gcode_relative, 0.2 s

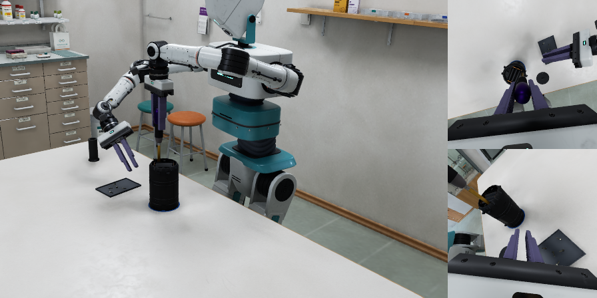R 491 -101 106, -14 72 -68, 75 -37 -54, 17. L 440 21 297, 1 0 -100, 0 -100 0, 35. Base. Camera 1179 1447 805, -55 -76 -35, -82 57 4

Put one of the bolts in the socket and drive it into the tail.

T1 G91 G1 X16.2 Y-14.5 Z-17.7 A-14.0 B5.4 C-11.9 S17.2
T2 G91 G1 X0.0 Y0.0 Z0.0 A0.0 B0.0 C0.0 S0.3
